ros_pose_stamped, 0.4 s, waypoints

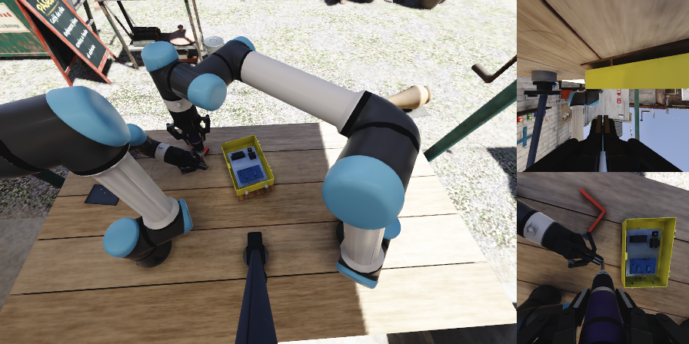R 356 187 322, 0 0 -100, 25 -97 0, 44. L 363 211 133, -30 -92 -24, 95 -31 0, 1. Camera -94 -4 847, 50 -3 -87, -6 -100 0
right_pose: {position: {x: 0.3561, y: 0.1875, z: 0.3224}, orientation: {x: -0.992, y: -0.124, z: 0.002, w: 0.001}}
right_gripper: {position: 0.0438}
left_pose: {position: {x: 0.3625, y: 0.2106, z: 0.1327}, orientation: {x: 0.638, y: 0.462, z: -0.498, w: 0.363}}
left_gripper: {position: 0.0015}

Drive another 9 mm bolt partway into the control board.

right_pose: {position: {x: 0.3559, y: 0.1876, z: 0.3226}, orientation: {x: -0.968, y: -0.253, z: 0.002, w: 0.001}}
right_gripper: {position: 0.0347}
left_pose: {position: {x: 0.3626, y: 0.2113, z: 0.1339}, orientation: {x: 0.637, y: 0.462, z: -0.499, w: 0.364}}
left_gripper: {position: 0.0000}
